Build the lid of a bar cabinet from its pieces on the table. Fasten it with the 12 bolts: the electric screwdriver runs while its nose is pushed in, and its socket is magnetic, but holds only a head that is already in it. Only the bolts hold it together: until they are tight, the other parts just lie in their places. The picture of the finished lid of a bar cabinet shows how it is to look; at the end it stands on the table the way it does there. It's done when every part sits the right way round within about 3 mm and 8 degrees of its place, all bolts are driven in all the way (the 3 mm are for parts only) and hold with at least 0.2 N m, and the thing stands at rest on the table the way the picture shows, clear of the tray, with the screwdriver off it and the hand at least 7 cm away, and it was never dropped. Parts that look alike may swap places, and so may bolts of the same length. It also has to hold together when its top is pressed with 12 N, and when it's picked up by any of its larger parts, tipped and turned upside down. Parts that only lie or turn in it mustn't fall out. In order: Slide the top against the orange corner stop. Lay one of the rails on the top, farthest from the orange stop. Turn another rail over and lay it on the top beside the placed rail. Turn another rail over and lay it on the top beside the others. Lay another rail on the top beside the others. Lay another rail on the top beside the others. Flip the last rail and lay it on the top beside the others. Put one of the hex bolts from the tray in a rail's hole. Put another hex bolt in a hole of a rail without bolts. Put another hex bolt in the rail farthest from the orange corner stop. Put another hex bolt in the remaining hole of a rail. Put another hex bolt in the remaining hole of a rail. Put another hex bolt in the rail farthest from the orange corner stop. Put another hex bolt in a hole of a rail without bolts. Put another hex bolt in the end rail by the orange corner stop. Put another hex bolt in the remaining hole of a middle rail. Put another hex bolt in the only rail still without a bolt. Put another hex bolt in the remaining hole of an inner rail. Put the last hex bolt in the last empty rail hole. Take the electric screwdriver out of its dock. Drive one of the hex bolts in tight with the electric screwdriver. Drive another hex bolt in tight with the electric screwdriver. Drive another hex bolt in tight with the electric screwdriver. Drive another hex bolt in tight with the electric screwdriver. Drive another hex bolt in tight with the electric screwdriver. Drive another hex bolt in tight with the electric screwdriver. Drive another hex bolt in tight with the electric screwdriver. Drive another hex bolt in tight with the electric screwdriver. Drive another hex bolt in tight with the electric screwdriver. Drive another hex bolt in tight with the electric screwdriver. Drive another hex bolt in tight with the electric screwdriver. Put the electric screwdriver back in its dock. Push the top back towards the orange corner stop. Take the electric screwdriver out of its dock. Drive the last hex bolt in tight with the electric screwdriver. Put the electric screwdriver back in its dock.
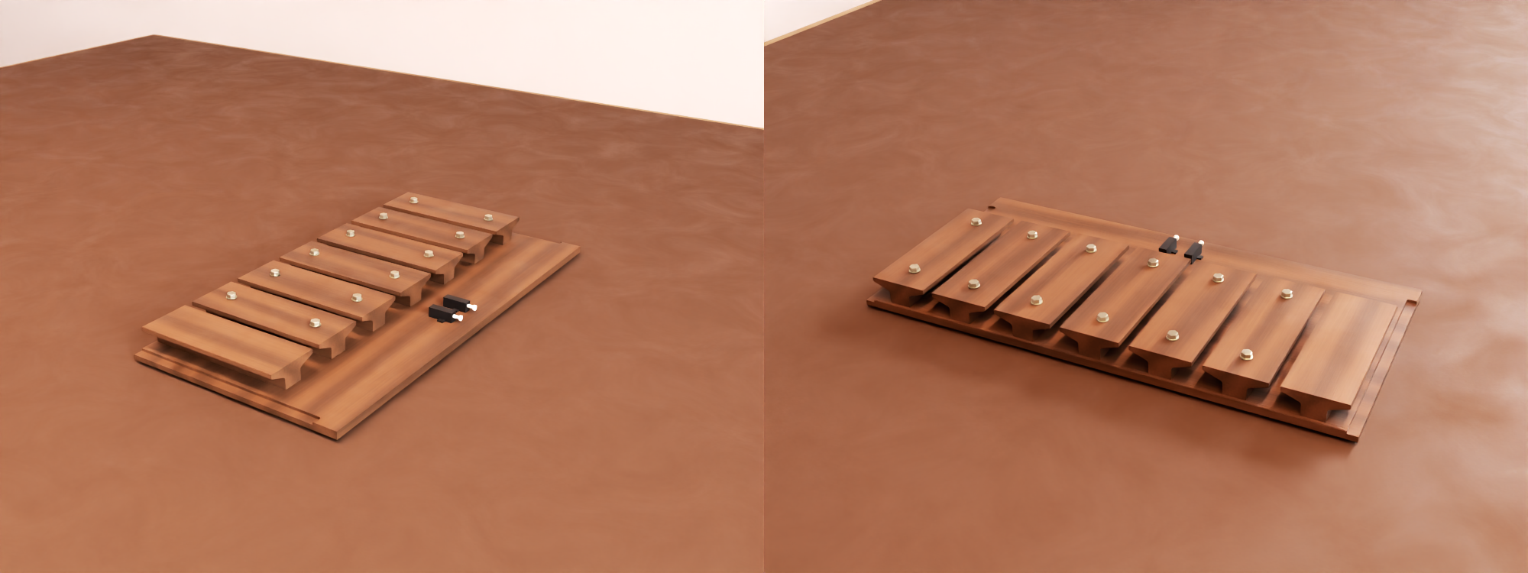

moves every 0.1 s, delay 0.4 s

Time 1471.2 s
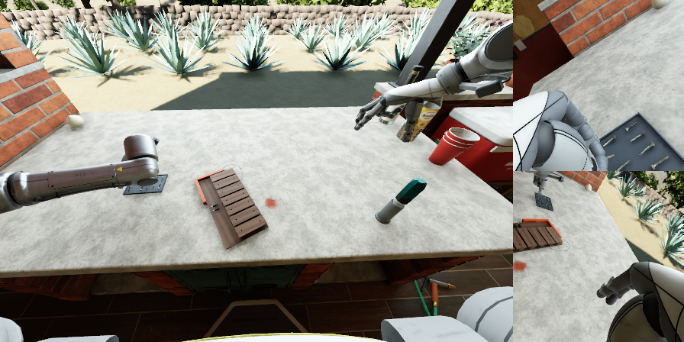C546 R587567356500600500421500562104t509490633i526612635m507612636r489543571e643510263 L384625356489599509599511501000t519456622i520444624m507453575r489456566e358561286

L527494493492514509500t499498500e524472528
Re499501502 L528493493492514509500t499499499e527473528
L528494493492514508500t499499499i500502499e530474527
L528495492492513508500t499498499e532477526
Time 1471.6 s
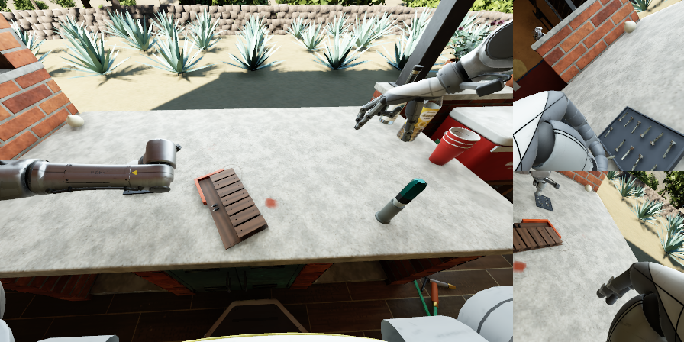C546 R587567356500600500421500561104t509490633i526612635m507612636r489543571e643510263 L397622353476597502595524478000t519457622i520444624m507454575r489456567e364554296

L528493493493513508500t499498500e534478525
L528495493493514509500t499498500e536481524
L528496493492514509500t499498499e538484522
L528495493492514509500t499498499e538485520
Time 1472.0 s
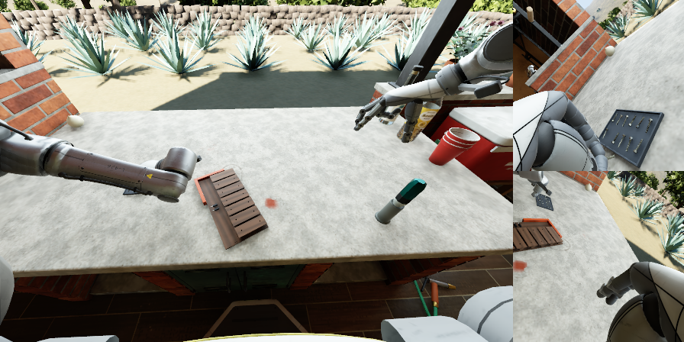C546 R587567356500600500421500562104t509490633i526612635m507612636r489543571e643509263 L408619350463593497584532455000t519456622i520444624m507454575r489456567e375541308

L528496492492514508500t499499499e539486518
L528499491492514508500t499499499e545483517
L528500492492514509500t499498499e552479516
L529500492492514509500t499498499e557478513
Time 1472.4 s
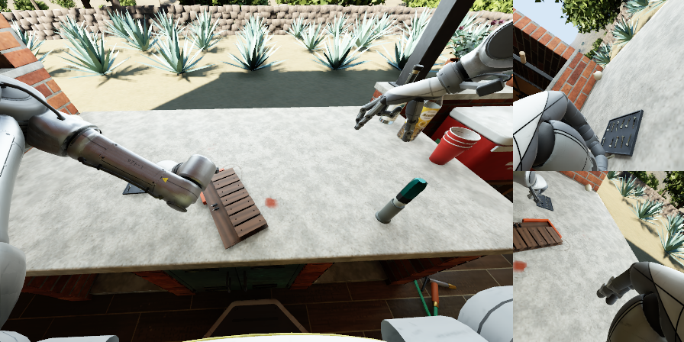C546 R587566356500600500421500562104t509490633i526612635m507612636r489543571e643509263 L420616347450586497567537436000t519456622i520444624m507454575r489456567e391532318

L529500492493514508500t499498500e559478509
L527500492493513508500t499498500e559479504
L527500492492513508500t499498499e552486501
L527500491492514508500t499499499e546492499
